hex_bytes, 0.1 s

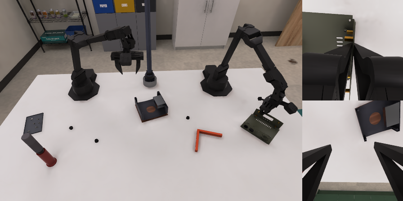R -123 510 701, -3 100 -6, 100 4 5, 66. L 626 770 634, 0 100 1, 75 0 66, 1. Camera 810, -2 71 70, 100 2 0

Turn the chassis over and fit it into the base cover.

8008008008008008000008167FF7EF80181D802FFF
